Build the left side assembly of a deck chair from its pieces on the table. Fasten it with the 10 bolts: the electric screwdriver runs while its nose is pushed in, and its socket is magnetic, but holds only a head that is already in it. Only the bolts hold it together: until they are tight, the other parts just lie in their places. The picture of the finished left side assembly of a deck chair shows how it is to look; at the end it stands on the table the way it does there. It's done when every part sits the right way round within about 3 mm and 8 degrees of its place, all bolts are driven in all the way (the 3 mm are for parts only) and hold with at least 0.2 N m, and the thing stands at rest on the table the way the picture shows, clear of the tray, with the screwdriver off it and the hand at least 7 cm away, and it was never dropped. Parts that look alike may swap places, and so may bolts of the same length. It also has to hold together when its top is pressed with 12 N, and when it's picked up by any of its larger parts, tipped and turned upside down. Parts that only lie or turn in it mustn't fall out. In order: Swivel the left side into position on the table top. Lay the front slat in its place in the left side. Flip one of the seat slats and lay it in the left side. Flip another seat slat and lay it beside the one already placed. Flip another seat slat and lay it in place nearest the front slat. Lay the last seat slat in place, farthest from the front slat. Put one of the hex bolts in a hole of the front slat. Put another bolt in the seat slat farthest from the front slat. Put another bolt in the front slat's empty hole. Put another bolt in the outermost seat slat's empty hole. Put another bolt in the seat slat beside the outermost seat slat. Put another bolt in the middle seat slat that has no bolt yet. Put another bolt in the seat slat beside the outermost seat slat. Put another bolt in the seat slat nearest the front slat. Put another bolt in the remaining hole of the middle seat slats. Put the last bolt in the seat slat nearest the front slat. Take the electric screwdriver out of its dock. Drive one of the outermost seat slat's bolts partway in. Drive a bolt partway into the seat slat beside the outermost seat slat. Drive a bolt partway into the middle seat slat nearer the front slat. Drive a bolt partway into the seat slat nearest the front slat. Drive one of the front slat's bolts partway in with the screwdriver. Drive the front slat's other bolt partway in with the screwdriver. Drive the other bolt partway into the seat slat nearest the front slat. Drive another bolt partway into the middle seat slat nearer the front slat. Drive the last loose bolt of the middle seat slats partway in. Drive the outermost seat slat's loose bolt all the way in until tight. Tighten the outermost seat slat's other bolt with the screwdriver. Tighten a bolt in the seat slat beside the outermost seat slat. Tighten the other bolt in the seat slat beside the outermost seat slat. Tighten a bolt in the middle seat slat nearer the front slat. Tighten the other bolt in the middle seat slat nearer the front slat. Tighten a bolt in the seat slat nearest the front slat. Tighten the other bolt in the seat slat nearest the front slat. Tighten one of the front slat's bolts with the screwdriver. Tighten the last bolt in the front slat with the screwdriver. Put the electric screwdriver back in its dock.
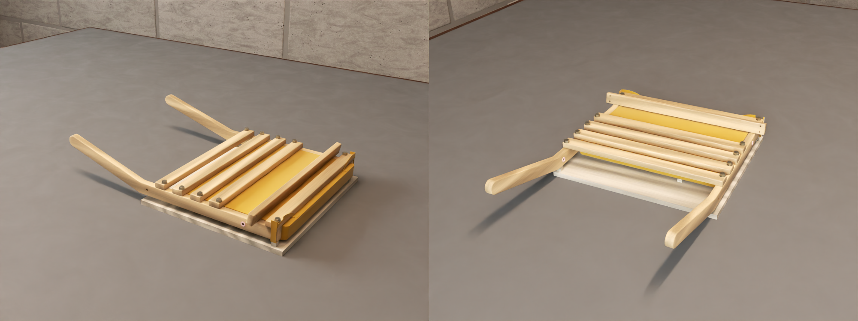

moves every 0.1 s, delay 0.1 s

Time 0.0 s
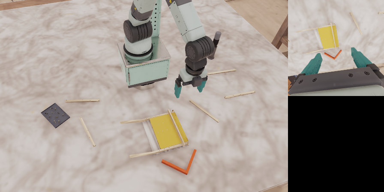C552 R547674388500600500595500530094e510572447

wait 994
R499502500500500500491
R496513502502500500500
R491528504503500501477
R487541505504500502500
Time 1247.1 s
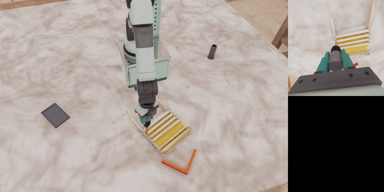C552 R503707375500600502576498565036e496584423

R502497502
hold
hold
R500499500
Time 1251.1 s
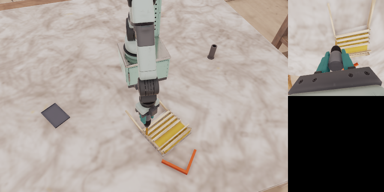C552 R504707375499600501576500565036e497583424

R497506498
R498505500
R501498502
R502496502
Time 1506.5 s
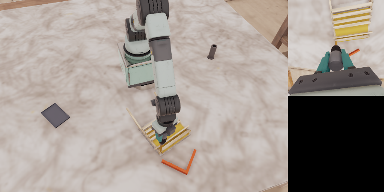C552 R520705352500600500579500562036e507594413

R498507499
R500502499
R501497500
R501496501
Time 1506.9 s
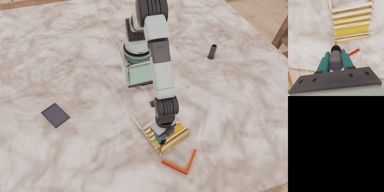C552 R520706352501600501579499562036e506594412

hold
R501497500
hold
hold
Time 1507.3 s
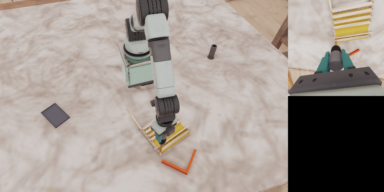C552 R520706352501600500579500562036e506594413

hold
hold
hold
hold
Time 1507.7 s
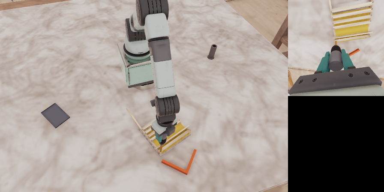C552 R520705352501600500579500562036e506594413

hold
hold
hold
R500499500
R499499500
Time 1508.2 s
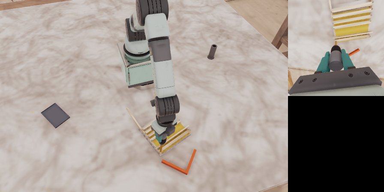C552 R520705352501600500579500562036e506594413

R498503499
R497507499
hold
R500498501
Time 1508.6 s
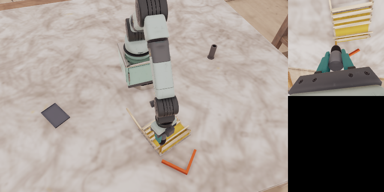C552 R520707352501600501579498562036e506595412

R501496501
hold
R500502500
R498507499
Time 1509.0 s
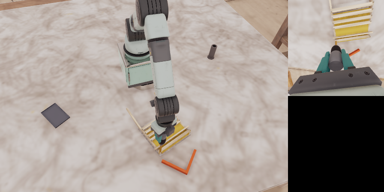C552 R520706352501600500579500562036e506594413

R498505499
R500497500
R501496501
R501498501
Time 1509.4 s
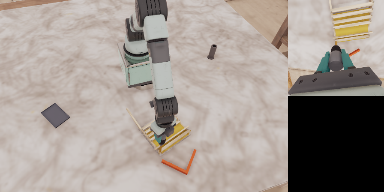C552 R520706352501600501579499562036e506594412

R500501499
R499506498
R499505499
R500498501
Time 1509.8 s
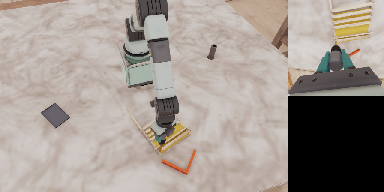C552 R520707352501600501579499562036e506595412

R501495501
hold
R500501499
R498507498
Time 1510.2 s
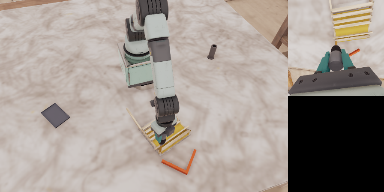C552 R520706352500600500578500562036e506594413

R499506499
R500498500
R501496501
hold
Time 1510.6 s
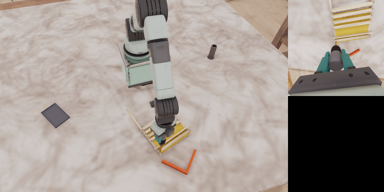C552 R520706352501600500579499562036e506594413

R500502499
R499507498
R499505499
R501498500
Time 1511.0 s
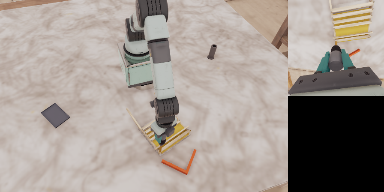C552 R520707352501600501579499562036e506595412

R502496500
hold
R500502499
R498507498
